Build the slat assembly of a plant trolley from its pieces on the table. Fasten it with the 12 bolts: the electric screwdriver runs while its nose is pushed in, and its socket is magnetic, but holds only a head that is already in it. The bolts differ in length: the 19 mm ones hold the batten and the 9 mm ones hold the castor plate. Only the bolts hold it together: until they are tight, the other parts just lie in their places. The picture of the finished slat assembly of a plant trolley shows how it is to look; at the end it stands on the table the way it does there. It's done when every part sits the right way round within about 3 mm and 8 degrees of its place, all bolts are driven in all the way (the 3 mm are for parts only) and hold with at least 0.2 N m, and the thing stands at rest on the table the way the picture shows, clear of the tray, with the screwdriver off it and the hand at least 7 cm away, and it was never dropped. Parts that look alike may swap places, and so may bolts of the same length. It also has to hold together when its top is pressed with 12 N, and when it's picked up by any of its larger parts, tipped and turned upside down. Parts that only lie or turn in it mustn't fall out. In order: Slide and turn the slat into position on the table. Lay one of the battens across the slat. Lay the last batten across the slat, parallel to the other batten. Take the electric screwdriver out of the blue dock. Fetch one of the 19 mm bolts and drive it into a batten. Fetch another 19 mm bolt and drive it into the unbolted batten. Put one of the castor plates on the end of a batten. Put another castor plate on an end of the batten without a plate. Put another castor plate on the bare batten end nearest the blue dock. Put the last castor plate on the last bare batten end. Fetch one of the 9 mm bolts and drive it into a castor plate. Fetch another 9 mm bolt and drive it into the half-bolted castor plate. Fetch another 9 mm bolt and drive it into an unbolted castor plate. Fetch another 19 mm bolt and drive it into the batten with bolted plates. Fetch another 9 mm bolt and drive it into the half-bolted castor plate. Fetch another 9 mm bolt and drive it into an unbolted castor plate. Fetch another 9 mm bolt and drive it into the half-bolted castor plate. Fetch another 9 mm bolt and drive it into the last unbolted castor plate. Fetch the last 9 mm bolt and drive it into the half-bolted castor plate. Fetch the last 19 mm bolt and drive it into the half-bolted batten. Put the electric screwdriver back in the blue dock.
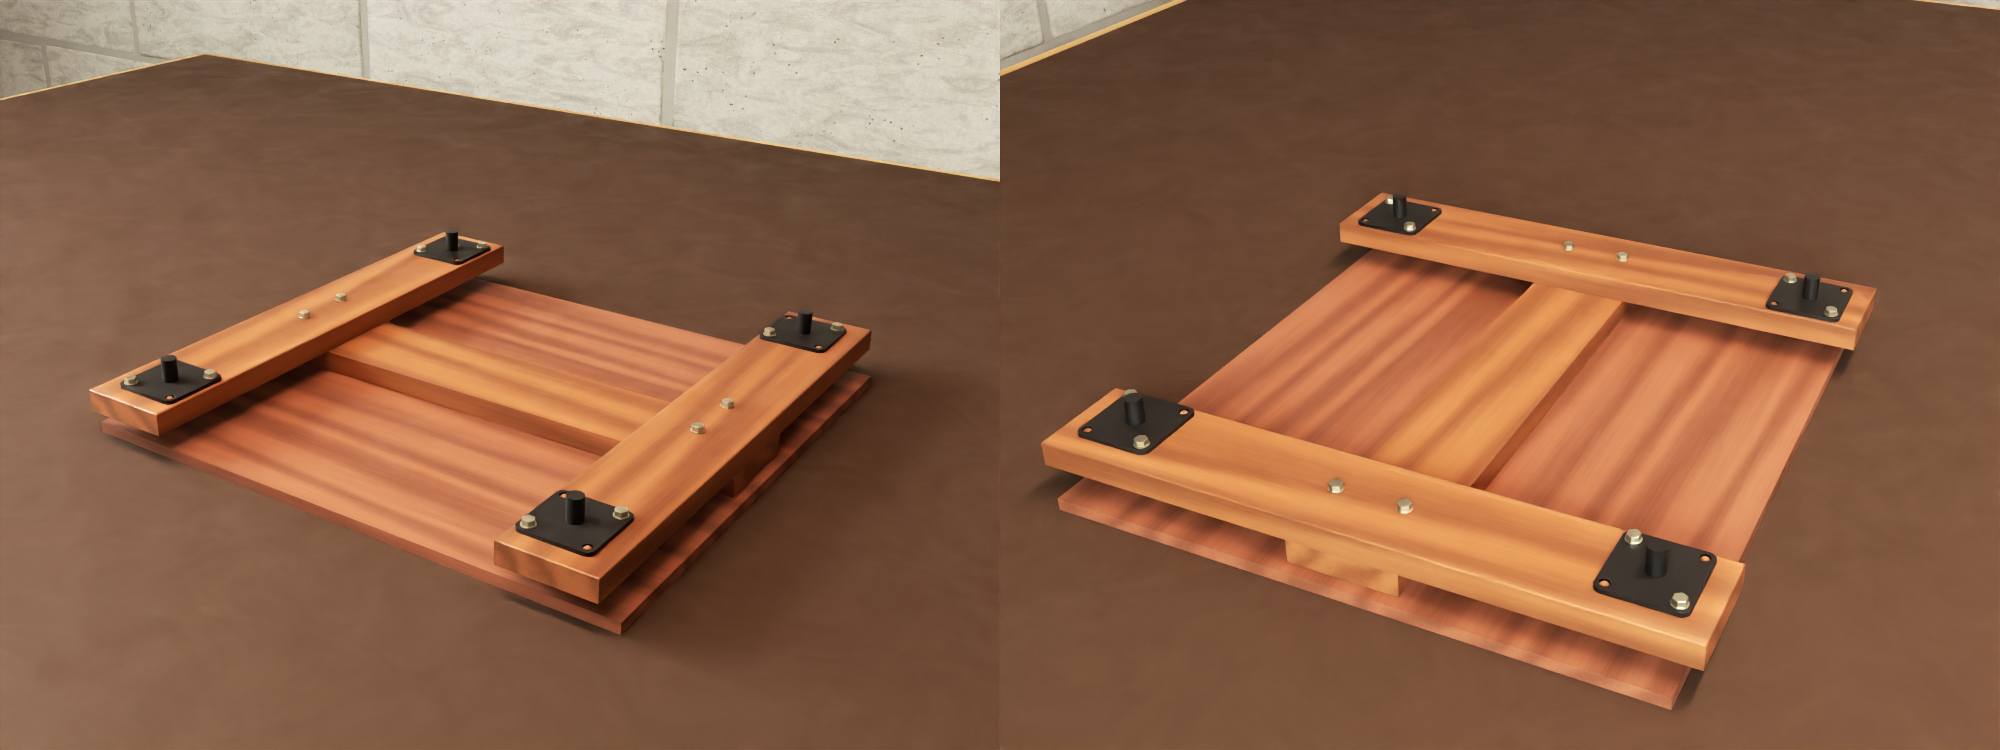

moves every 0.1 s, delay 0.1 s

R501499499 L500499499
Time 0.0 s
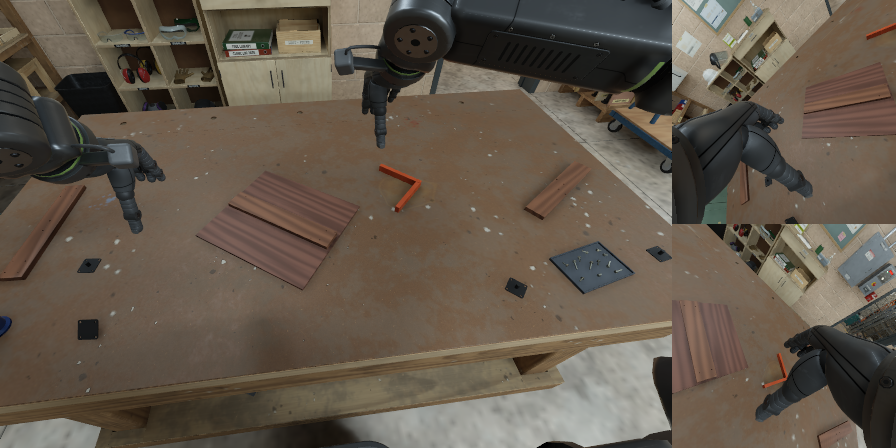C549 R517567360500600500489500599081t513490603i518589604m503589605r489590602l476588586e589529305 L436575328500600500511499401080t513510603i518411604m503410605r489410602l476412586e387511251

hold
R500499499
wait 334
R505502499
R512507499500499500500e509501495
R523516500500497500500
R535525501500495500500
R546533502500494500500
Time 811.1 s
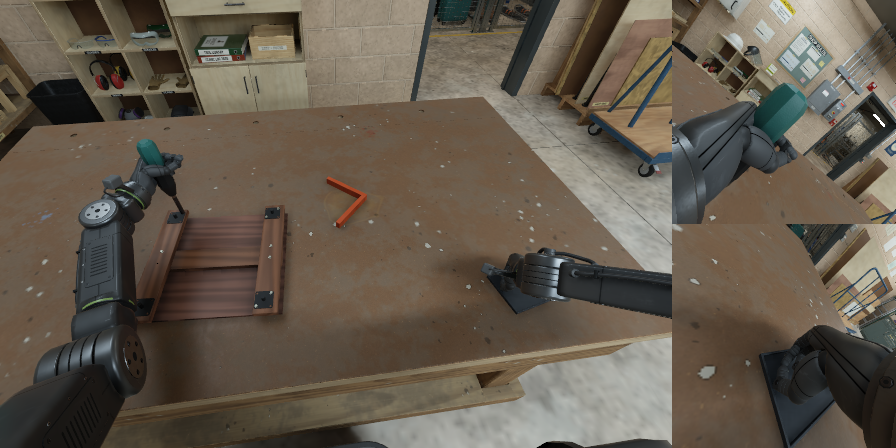C549 R594651337500600500550500587000t515534589i516545590m505537560r491534553l482533548e623563269 L414605394581501559559509420000t511463597i518477595m506467564r492468564l481469562e422607281

Rt501504498i501496498r500500498 L499504498
Rm500500497r500500498l501501498
Rr500500498l500500498
Rm500500497r500500498
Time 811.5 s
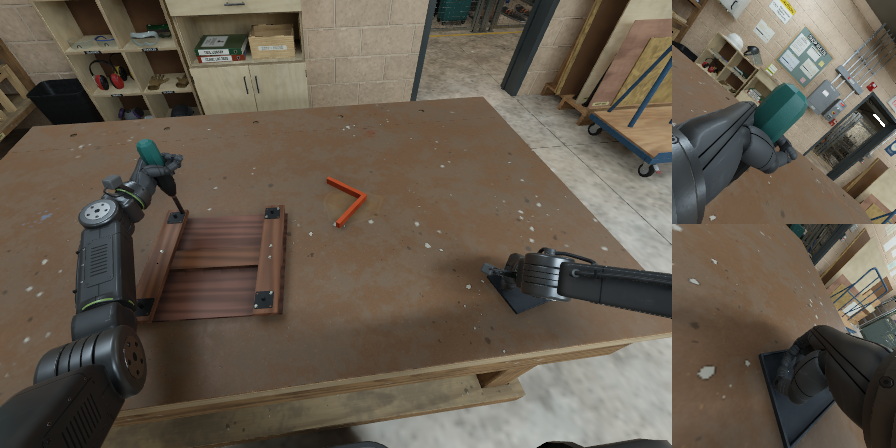C549 R594651337500600500550500587000t515534589i516545590m505537557r492534551l483533546e623563269 L414605393581501559559509420000t511463597i518478594m506467564r492468564l481469562e422607280

Rr500500498l500500498
Rm500500498r500501498 Li504517484
Rm500501498
R498499499t500503499i500497499l500501499 L499505499
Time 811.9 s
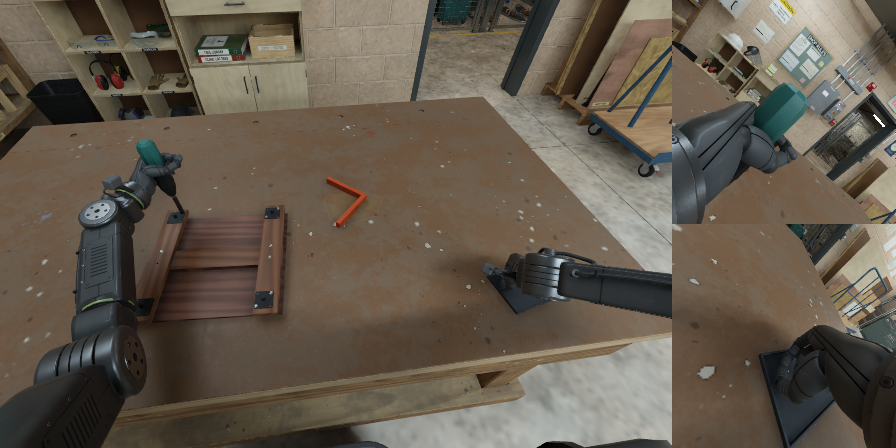C549 R594651337500600500550500587000t515534589i516545590m505537554r492534549l482533544e623563269 L414605393581501559559509420000t511463597i518477595m506467564r492468564l481469562e422607280

R498497499r500501499 Li504518483
R498495499t500502499i500498499
R499493500m500500501r500501500l500501500
R499490500t500502499m500500502l500500501 L499505498
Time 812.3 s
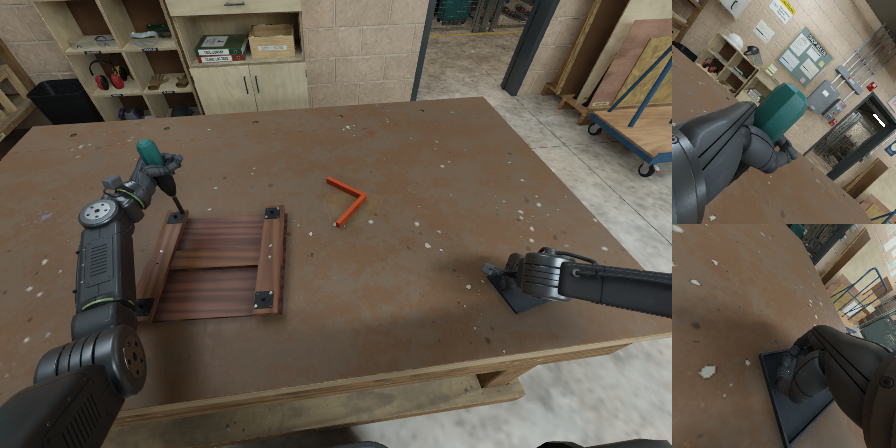C549 R594651337500600500550500587000t515534590i516545591m505538553r492535548l482534543e623563269 L414605393581501559559509420000t511463597i518477595m506467564r492468564l481469562e422607281

R499487500r500500501
R498485500r500500501
R498485500m500499501
R499488500r500500501
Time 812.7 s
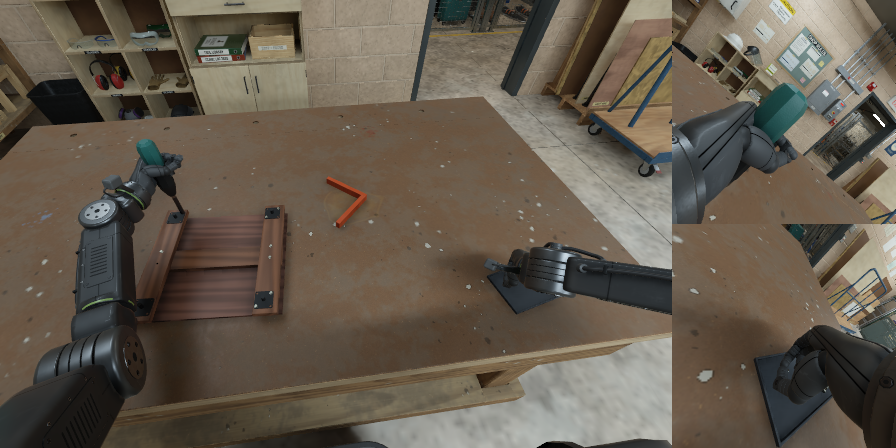C549 R594647337500600500550500587000t515534590i516545591m506538555r492535549l482534544e623562267 L414605393581501559559509420000t511463597i518477595m506467564r492468564l481469562e422607280

Rl500500501
R499496500m500500501 Li504517484
hold
Lt509481491
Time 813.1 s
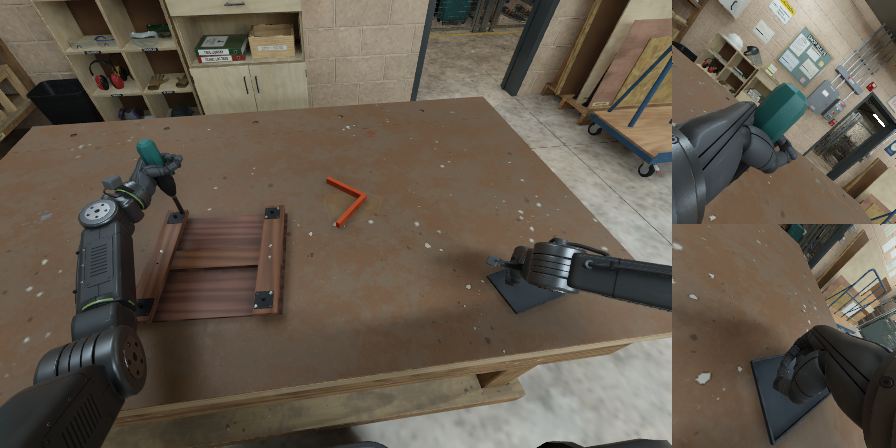C549 R594645337500600500550500587000t515534590i516545591m506537556r492535549l482534545e624561266 L414605393581501559559509420000t511463597i518477595m506467564r492468564l481469562e422607280

Rt500501500
hold
Rl501500500 Lt509482492
Rt500502499
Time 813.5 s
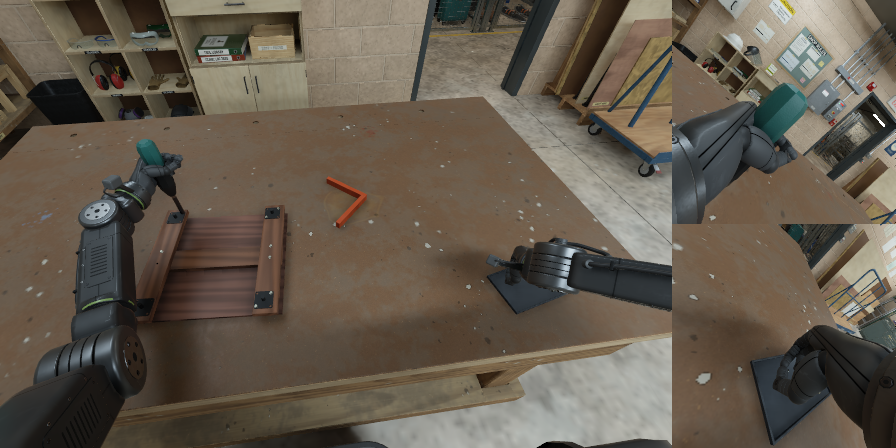C549 R594645337500600500550500587000t515534590i516545591m506537556r492535550l482534545e624561266 L414605393581501559559509420000t512463596i518477595m506467564r492468564l481469562e422607280

hold
Lt508482492
hold
hold
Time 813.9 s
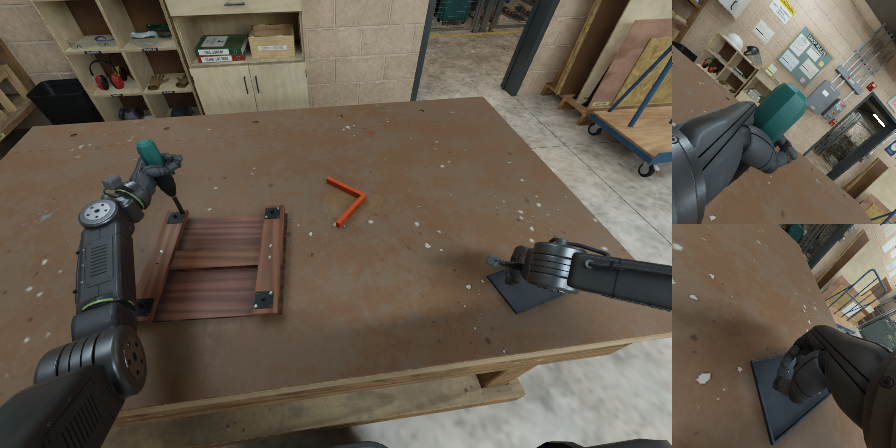C549 R594645337500600500550500587000t515534590i516545591m506537556r492535550l482534545e624561266 L414605393581501559559509420000t512463596i518478594m506467564r492468564l481469562e422607280

hold
Li503516485
hold
hold
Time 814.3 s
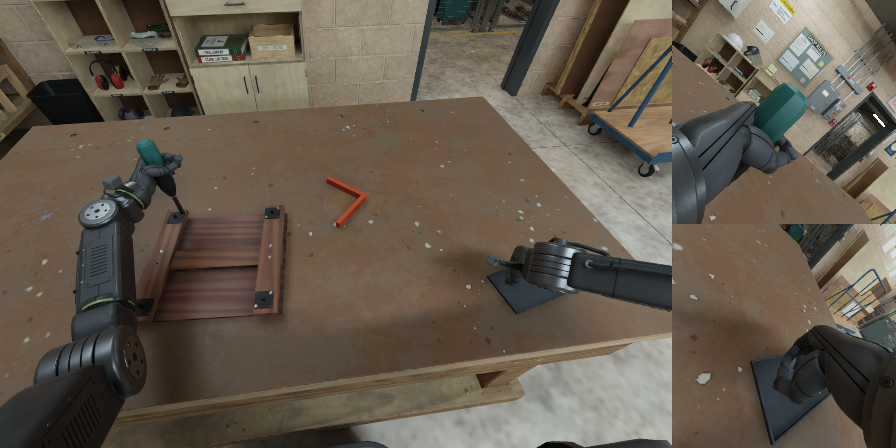C549 R594645337500600500550500587000t515534590i516545591m506537556r492535550l482534545e624561266 L414605393581501559559509420000t512463596i518478594m506467564r492468564l481469562e422607280

Li504517484
hold
hold
hold
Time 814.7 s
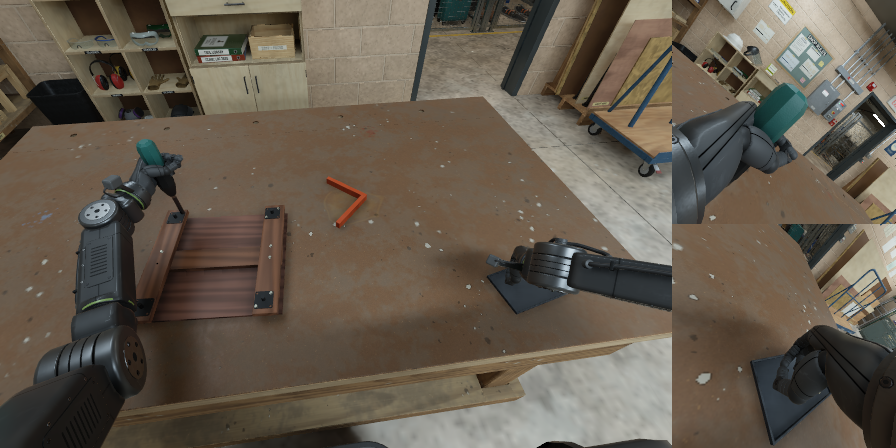C549 R594645337500600500550500587000t515534590i516545591m506537556r492535550l482534545e624561266 L414605393581501559559509420000t512463596i518477595m506467564r492468564l481469562e422607280

hold
hold
hold
hold
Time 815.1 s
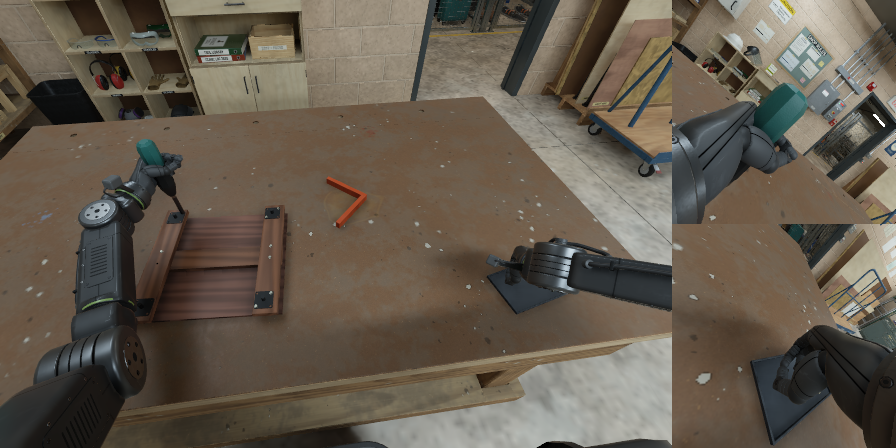C549 R594645337500600500550500587000t515534590i516545591m506537556r492535550l482534545e624561266 L414605393581501559559509420000t512463596i518478594m506467564r492468564l481469562e422607280

hold
hold
hold
Rt500501500 Li503516485
